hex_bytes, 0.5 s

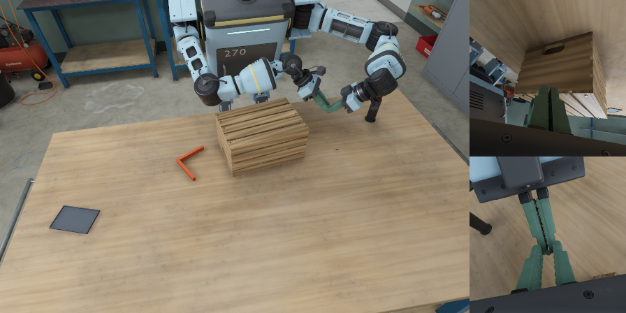R 312 717 929, 66 71 -26, -37 0 -93, 16. L 329 732 922, -65 71 26, -37 0 -93, 2. Base. Camera 931, -3 73 69, 100 4 0

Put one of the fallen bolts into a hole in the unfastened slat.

8007FF8007EE800814FFF800800800800800800D8C800800800
